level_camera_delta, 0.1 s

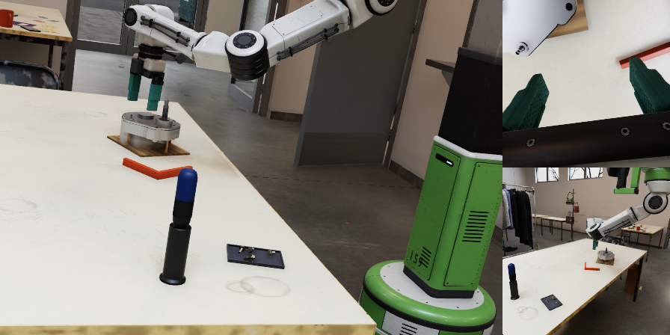R -235 393 1887, -4 100 -1, 63 1 -78, 94. Base. Camera 553, 5 27 96, 99 -17 0

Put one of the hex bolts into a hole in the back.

R529506456500504499500
